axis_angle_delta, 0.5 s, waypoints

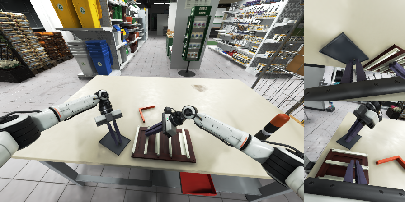R 495 51 38, -1 75 -66, 100 1 0, 7. L 440 205 22, -52 -38 -76, 58 -81 0, 11. Base. Head 4 38. Camera 155 6 531, 79 5 -61, 7 -100 0

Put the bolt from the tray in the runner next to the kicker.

right position: -0.1 -0.2 -0.7; rotation: -0.92 0.39 0.01 0.8; gripper: 0.9
left position: 0.0 0.0 -0.5; gripper: 0.0
base: 0.0 0.0 0.0
head: -0.1 0.0
